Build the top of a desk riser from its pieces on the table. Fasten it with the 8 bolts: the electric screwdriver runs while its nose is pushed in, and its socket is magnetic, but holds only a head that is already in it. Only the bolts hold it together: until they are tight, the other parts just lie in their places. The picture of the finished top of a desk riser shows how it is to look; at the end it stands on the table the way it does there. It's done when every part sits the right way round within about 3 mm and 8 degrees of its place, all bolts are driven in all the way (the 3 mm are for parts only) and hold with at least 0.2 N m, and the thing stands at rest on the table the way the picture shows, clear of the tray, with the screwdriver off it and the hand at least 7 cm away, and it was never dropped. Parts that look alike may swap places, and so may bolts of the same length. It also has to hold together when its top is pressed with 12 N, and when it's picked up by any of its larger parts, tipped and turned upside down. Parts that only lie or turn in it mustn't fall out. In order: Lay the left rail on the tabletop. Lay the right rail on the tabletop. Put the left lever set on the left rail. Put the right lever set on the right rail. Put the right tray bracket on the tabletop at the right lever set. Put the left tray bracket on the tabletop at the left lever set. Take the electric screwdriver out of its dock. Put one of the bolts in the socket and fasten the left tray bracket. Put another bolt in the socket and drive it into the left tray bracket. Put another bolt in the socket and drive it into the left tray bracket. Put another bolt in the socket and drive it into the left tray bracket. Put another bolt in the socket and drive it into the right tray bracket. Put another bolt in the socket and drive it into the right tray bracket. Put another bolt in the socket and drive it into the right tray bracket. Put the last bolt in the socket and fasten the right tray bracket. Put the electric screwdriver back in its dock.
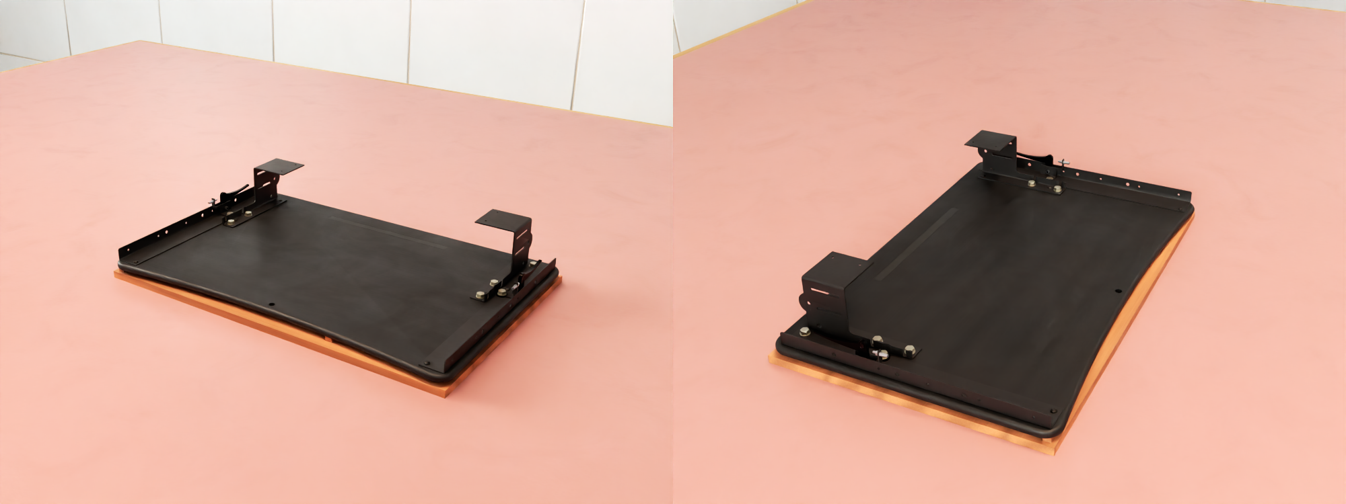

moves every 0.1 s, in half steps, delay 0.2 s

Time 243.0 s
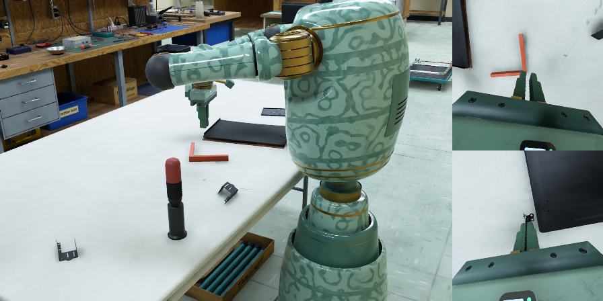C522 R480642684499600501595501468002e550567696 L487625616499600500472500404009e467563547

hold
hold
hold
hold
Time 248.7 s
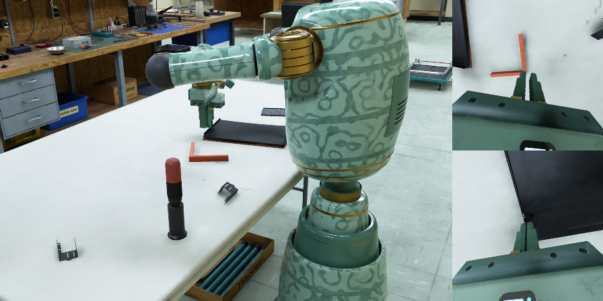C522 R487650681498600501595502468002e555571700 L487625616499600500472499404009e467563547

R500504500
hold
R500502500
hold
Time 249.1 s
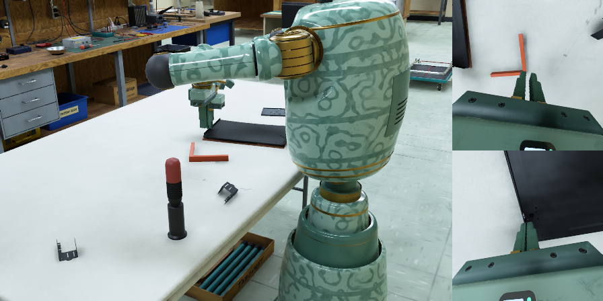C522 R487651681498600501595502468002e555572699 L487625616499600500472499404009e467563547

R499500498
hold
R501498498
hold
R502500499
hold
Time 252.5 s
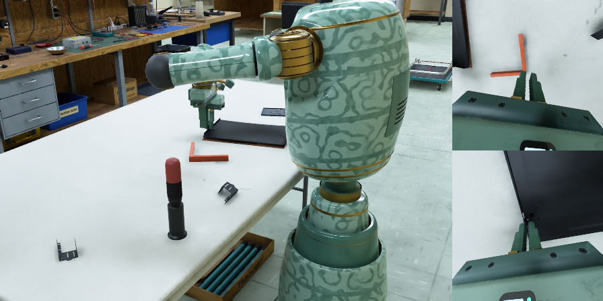C522 R487652681498600500595502468007e555572699 L487625616499600500472499404009e467563547

R500468500
R500462500500500500515
R502466499
R500472500
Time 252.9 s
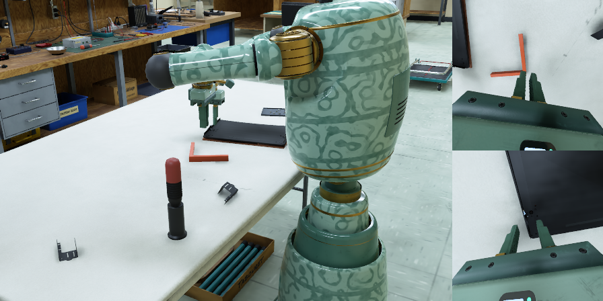C522 R487647681498600501595502468037e555570700 L487625616499600500472499404009e467563547

R499484498
hold
R502498499
hold
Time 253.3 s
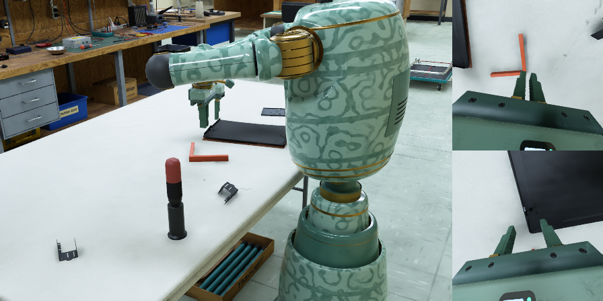C522 R487641681498600500595502468052e556567701 L487625616499600500472499404009e467563547

hold
R500498500
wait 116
L499500496500498500504
L496500485499490498500
L490500470496478495509
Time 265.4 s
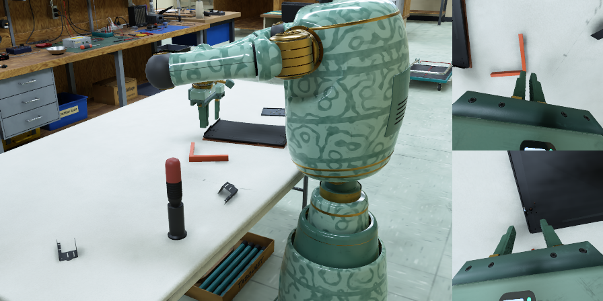C522 R487641681498600500595502468052e556567702 L487625616499600500472499404009e467563547

L480502450493464491500
L473502433491452490512
L469502419489444489500
L467502411487438489512
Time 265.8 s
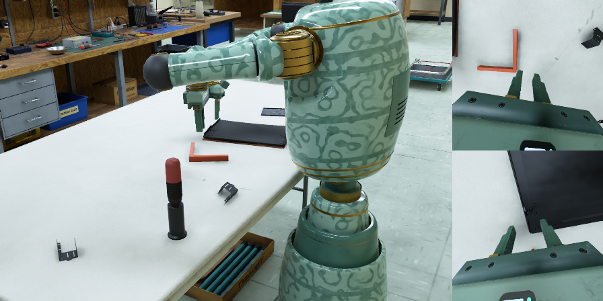C522 R487641681498600500595502468052e556567702 L484626608504600497492497400034e467562541

L466504408485436490500
L465504410483436490511
L464502408481438491500
L464500408479438491512
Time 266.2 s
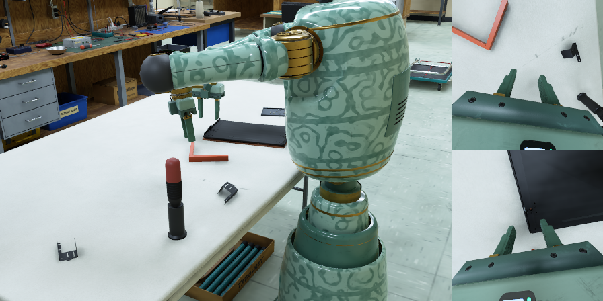C522 R487641681498600500595502468052e556567702 L477626589514599492536487408057e468559524

L466500408477438492500
L467500410475438492508
L465500412473440493500
L465498412470440496503
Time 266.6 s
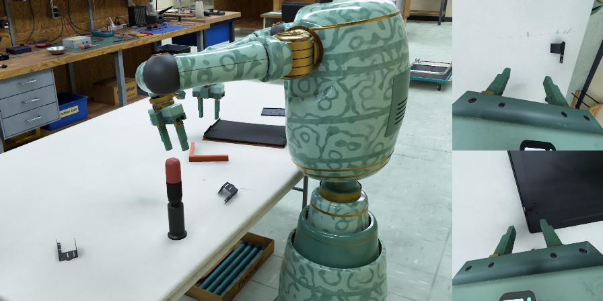C522 R487641681498600500595502468052e556567702 L469627570526596486572471437077e472557510

L467500411468442496500
L467500410468442496500
L466500408466444497500
L465502410465446499500
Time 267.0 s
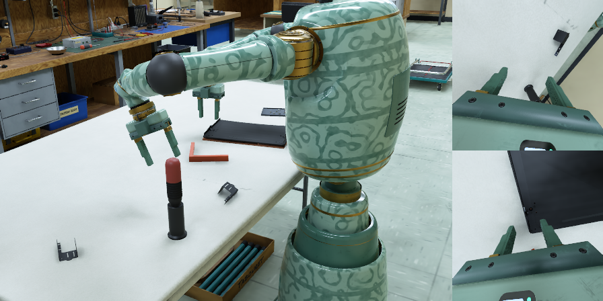C522 R487641681498600500595502468052e556567702 L462627551537591480590459482080e476555502

L464504408463444500500
L465502410461446500500
L465502410459446501500
L465500410457448503500
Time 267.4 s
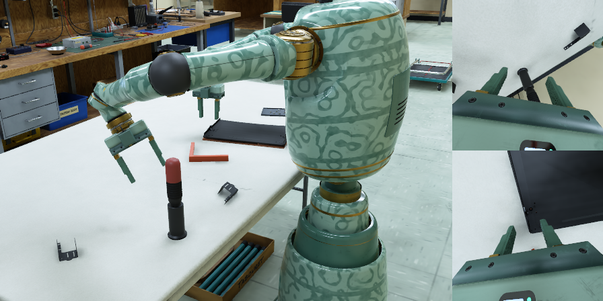C522 R487641681498600500595502468052e556567702 L454628532548584476586460530080e478554499

L465500410457450503500
L463498411455452504500
L467500418457456503500e484524533
L473500431462464504500
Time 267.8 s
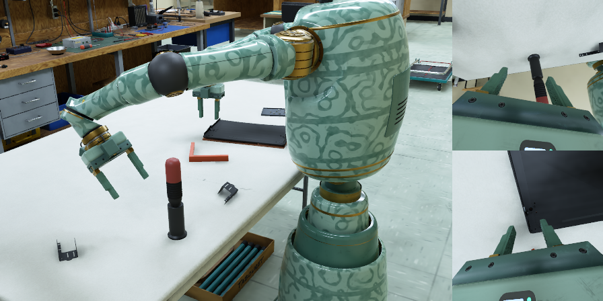C522 R487641681498600500595502468052e556567702 L446628512557577472566477571080e476554501

L481500447472474504500
L487500466480484503500e491526521
L493500483490492501500
hold
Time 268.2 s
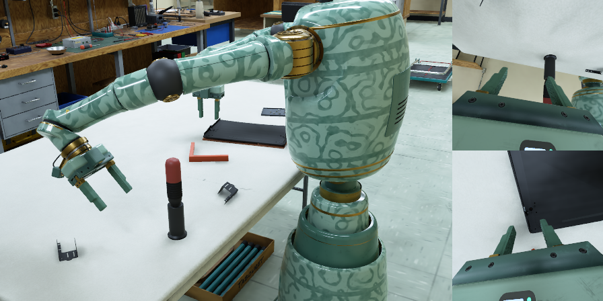C522 R487641681498600500595502468052e556566701 L441628499563571469547496588080e473559508

hold
hold
hold
hold
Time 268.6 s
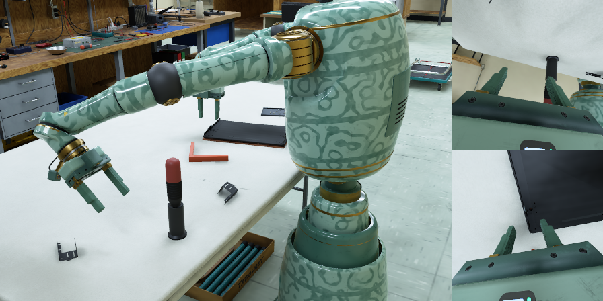C522 R487641681498600500595502468052e556566701 L440628497564570469544500590080e473562510

B500498500
B500490500
B500480500
B500470500
B500460500
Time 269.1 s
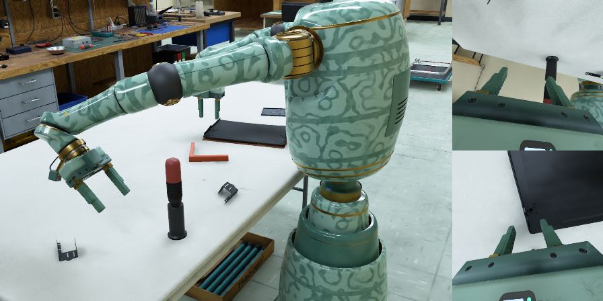C522 R488641682498600501595502468052e557566703 L441629498564570469544500590080e473562511

B500451500
B500444500
B500439500
B500435501
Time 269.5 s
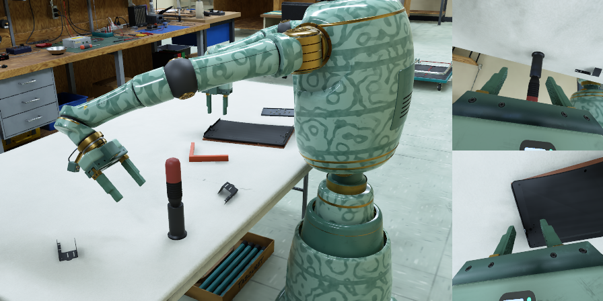C522 R496641696498600501595502468052e565566717 L449628512564570468544500590080e482562525

B500434501
B499432500
B499435500
B500437500
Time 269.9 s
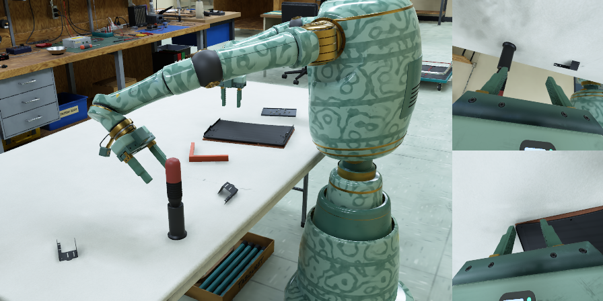C522 R510641720498600500595502468052e579566740 L463628535564570468544500590080e496562549

B500443500
B500449500
B500457500
B500466500
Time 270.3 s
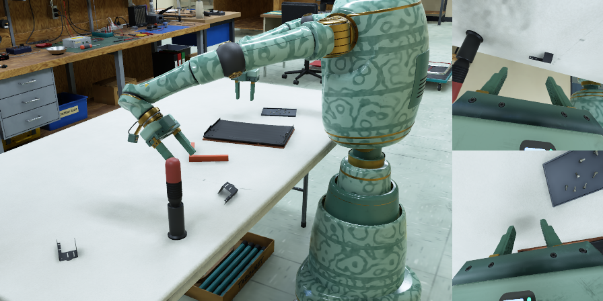C522 R524641743498600500595502468052e593566763 L477628559564570468544500590080e510562571

B500477500
L499502498500500500500 B500488500
hold
hold
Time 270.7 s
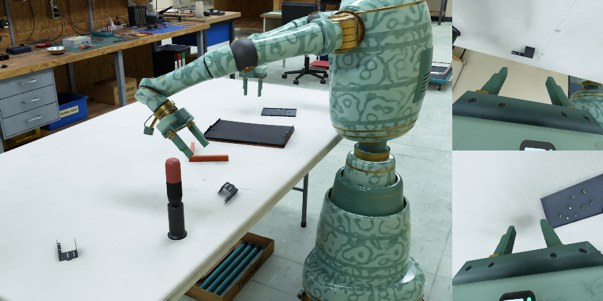C522 R532641755498600500595502468052e600566776 L485628571564570468544501590080e518562584

hold
hold
hold
hold
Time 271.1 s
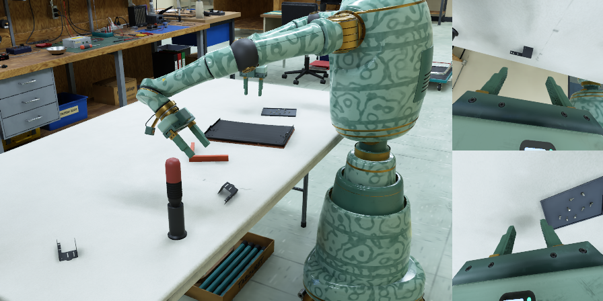C522 R532641756498600500595502468052e601566777 L486628572564570468544500590080e518562585

hold
hold
hold
hold
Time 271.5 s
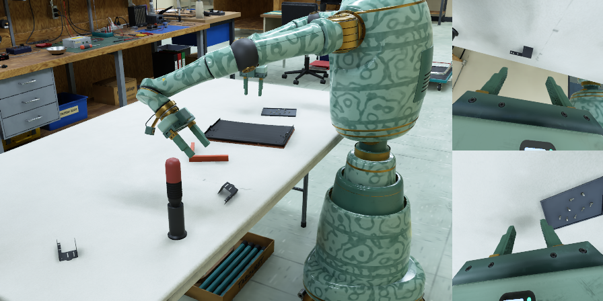C522 R532641756498600500595502468052e601566777 L486628572564570468544500590080e518562585

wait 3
L509502495
L521506486
L535512478
L548518472
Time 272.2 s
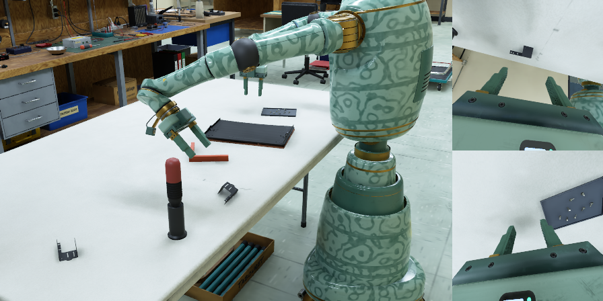C522 R532641756498600500595502468052e601566777 L487629572564570468544501590080e518561584

L550518472
L539514475
L524508483
L511502493
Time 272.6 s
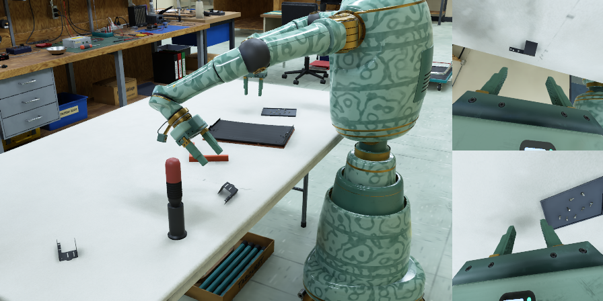C522 R532641756498600500595502468052e601566777 L495632566564570468544501590080e524560573

hold
hold
hold
hold
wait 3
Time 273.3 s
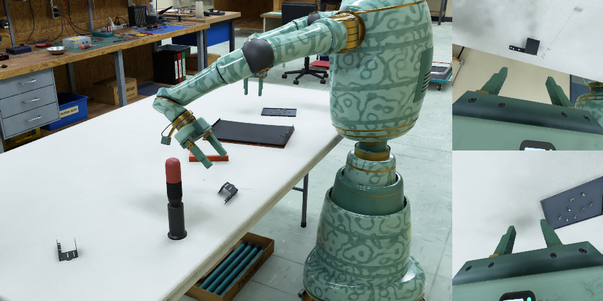C522 R532641756498600500595502468052e601566777 L498633564564570468544500590080e526559570

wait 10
L502500499500500500492
L502510499
L503522497500500500483
L505542496
L507558496500502500490
L511560493
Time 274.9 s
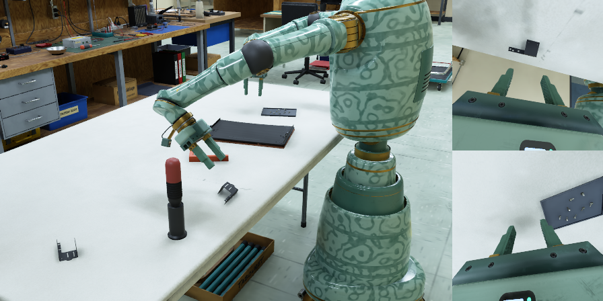C522 R532641756498600500595502468052e601566777 L498636564564570468544500590055e526561571

L514556492
L514542492
L514528492
L513516494
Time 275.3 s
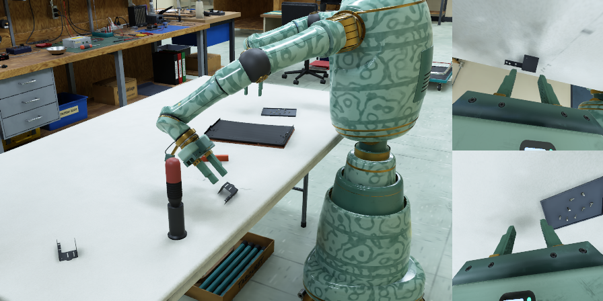C522 R532641756498600500595502468052e601566777 L500648563564569468545500589045e525567574

L509508495
L506504498
hold
hold
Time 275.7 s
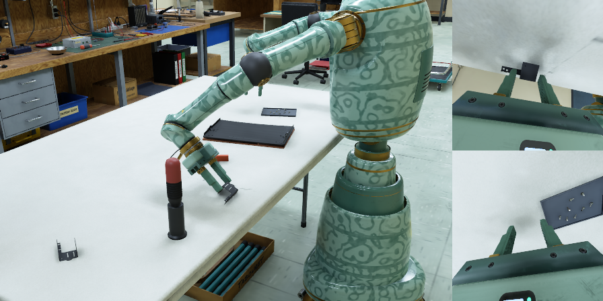C522 R532641756498600500595502468052e601566777 L503652562564570468545500589045e525569574

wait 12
L500498500500500500460
L500498500500500500460
L502500499500500500460
L502500499
hold
hold
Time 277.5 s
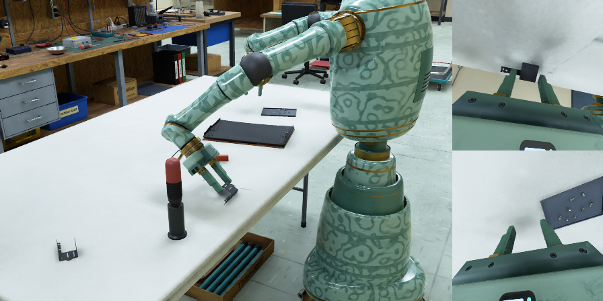C522 R532641756498600500595502468052e601566777 L503653562564570468545500589045e526569573

L499498498501500502468
hold
hold
hold
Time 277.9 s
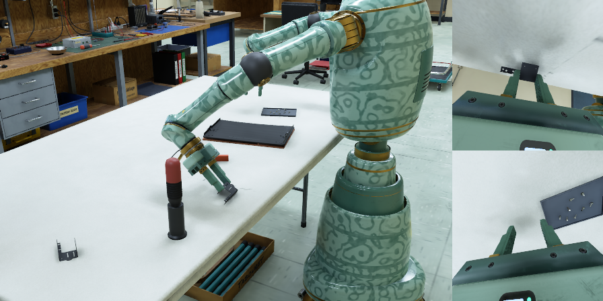C522 R532641756498600500595502468052e601566777 L503653561563570468545500589031e526569573

L502496501
L502490501
L502480499
L499470498
L501462498
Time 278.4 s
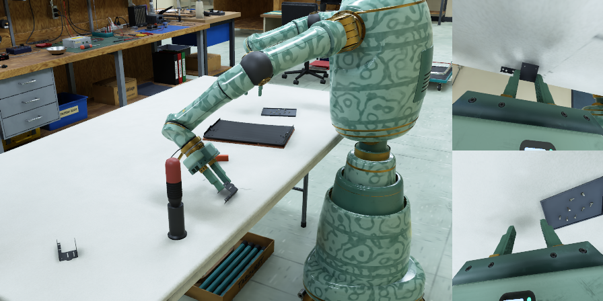C522 R532641756498600500595502468052e601566777 L503652562563570468545500589031e526568572

L502460501
L502466501499498498500
L501476502
L500486500
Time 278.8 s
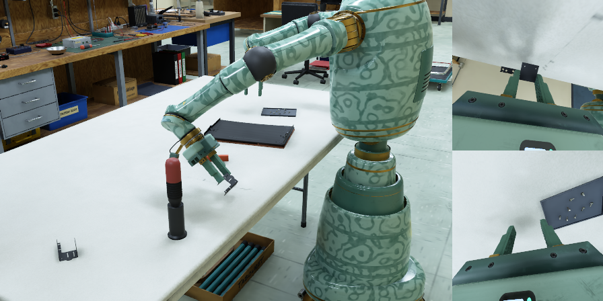C522 R532641756498600500595502468052e601566777 L503645562563571468545501589031e528564568

hold
hold
hold
hold
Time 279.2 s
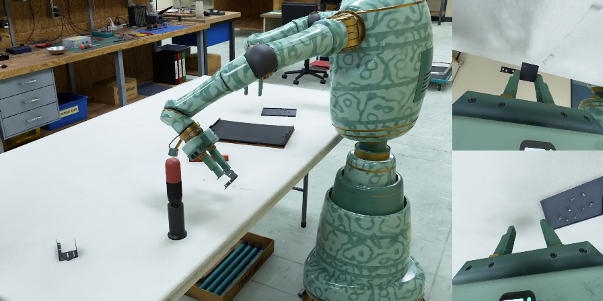C522 R532641756498600500595502468052e601566777 L503641562564570468544500590031e528562568

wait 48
L501498502
L499492511506506500500
L499486525514514498500
L498480544523526494500
L494474562535536490500
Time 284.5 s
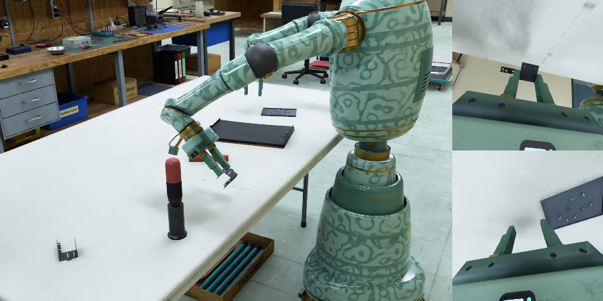C522 R532641756498600500595502468052e601566777 L503641563563571468547498588031e529562567

L490472577543546490500
L490472586545550492500
L492478591547554491500e487488514
L494482591547554489500
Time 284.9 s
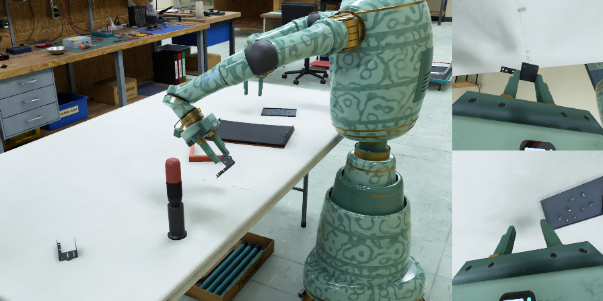C522 R532641756498600500595502468052e601566777 L501635578558575470569473567031e529560567

L492486591545556492500
L490486592543556492500
L490490592542558493500
L491492589542556495500
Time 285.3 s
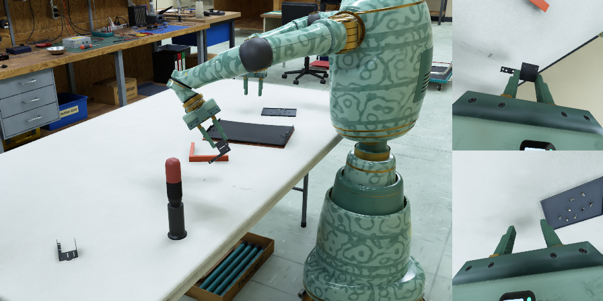C522 R532641756498600500595502468052e601567777 L500632598552581474585452521031e526558570

L493494589540558495500
L494494591538560496500
L492496593539562498500
L492498591537560498500
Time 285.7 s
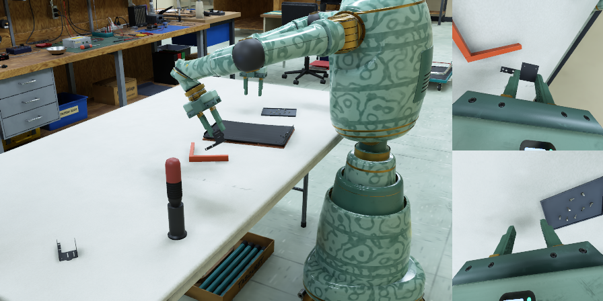C522 R532641756498600500595502468052e601567777 L498630614546586477582449476031e521560578

L492500591537562498500
L491502589535562499500
L489502588533564499500
L491504588532564502500
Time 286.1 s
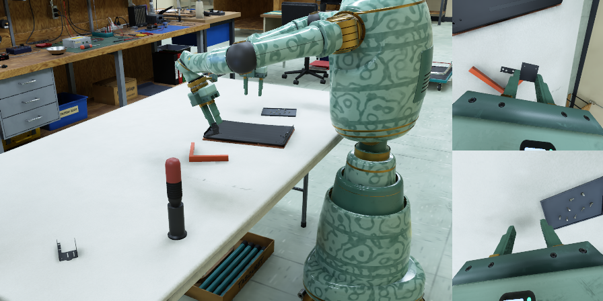C522 R532641756498600500595502468052e601567777 L497630634539590482559460429031e517564588

L492508591532564502500
L491510594530564502500
L491514588526562503500
L493516579524558506500
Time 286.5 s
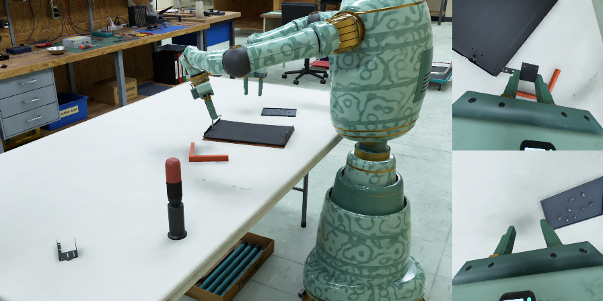C522 R532641756498600500595502468052e601567777 L495631653532594486517480403031e515569600

L494516560520546505500
L497514540513532503500
L498508521507516502500
hold
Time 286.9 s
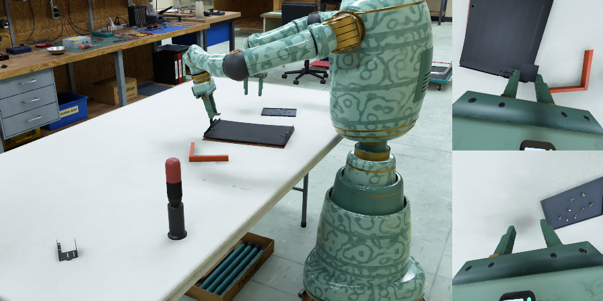C522 R532641756498600500595502468052e601567777 L493634671525596491473498404031e515575613

L500500500
hold
hold
hold
L502498499
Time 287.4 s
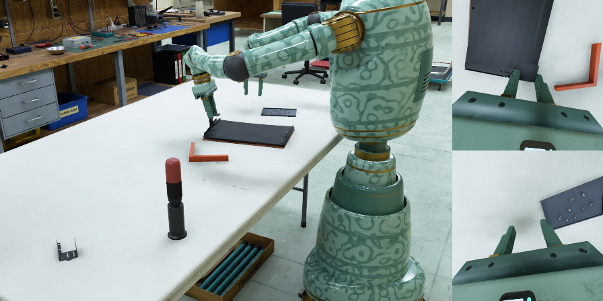C522 R532641756498600500595502468052e601567777 L493635673524597492469500405031e515576615

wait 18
L502502499
L502508499
L500514500
L500522500
L500526500
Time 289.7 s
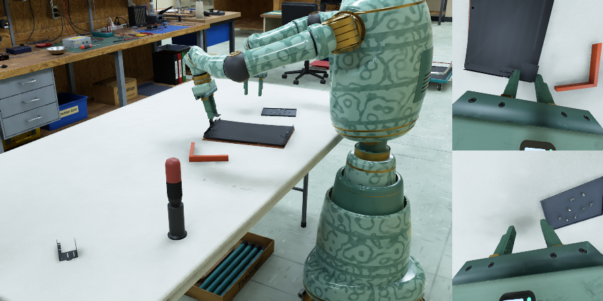C522 R532641756498600500595502468052e601567777 L493636673524597492469500405031e515577615

L500526500
L500520500
L499512498
L502506499
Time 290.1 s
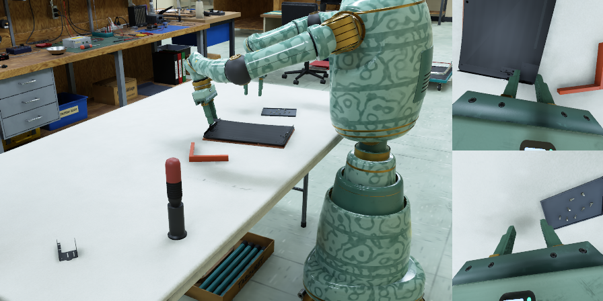C522 R532641756498600500595502468052e601567777 L493641673525597492469500405031e516580617

hold
hold
L500498500500502500500
hold
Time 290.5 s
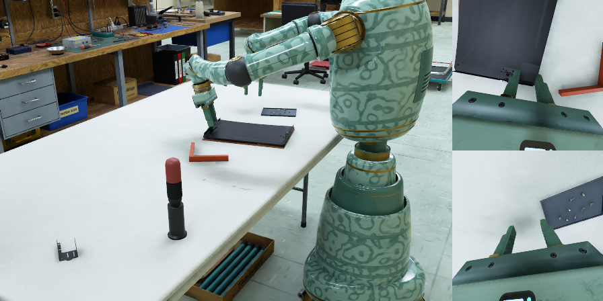C522 R532641756498600500595502468052e601567777 L493644673524597492469500405031e516581617

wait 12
L502500499
L501502498
L501502498
L499504498
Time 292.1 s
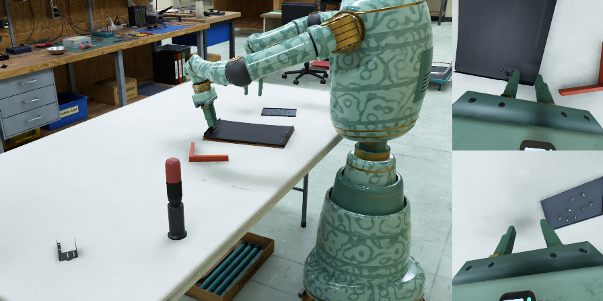C522 R532641756498600500595502468052e601567777 L493644673524597492468500405031e516581617

hold
L500502500
hold
L499502498
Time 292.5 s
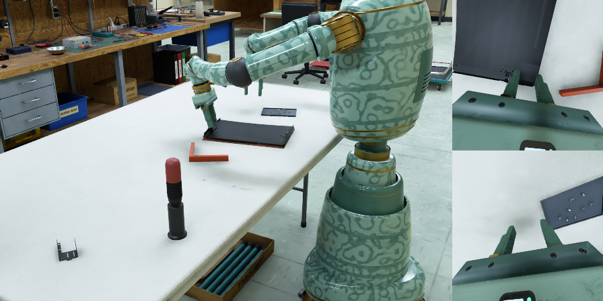C522 R532641756498600500595502468052e601567777 L492644672524597492468500405031e517581617

hold
L501502498
L503502497501500502500
hold
L502502499
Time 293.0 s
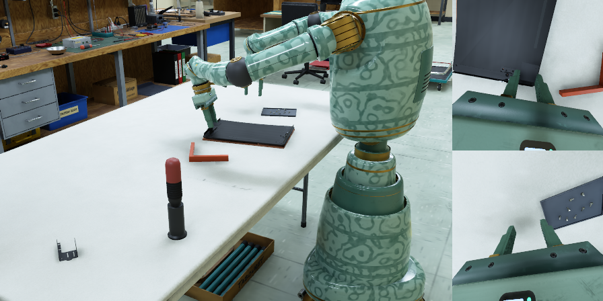C522 R532641756498600500595502468052e601567777 L493644673524597492468500405031e517581617

L502500501
L501500502
hold
hold
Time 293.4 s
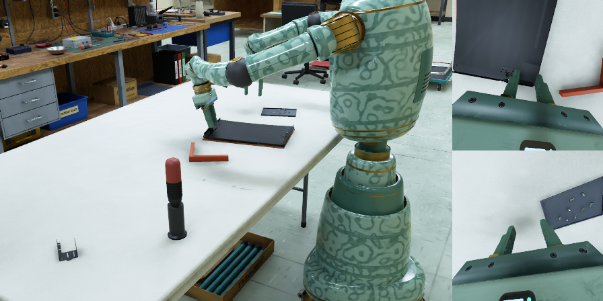C522 R532641756498600500595502468052e601567777 L493645673524597492468500405031e517581616

L498500501
L498500499
L499500498
hold
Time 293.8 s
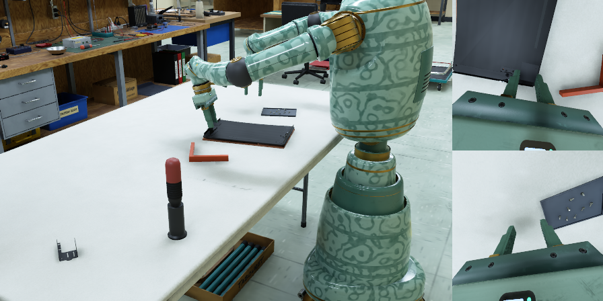C522 R532641756498600500595502468052e601567777 L493645673524597492468500405031e517581617

L499502498
hold
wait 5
L501504498500500500515
L501504498500500500506
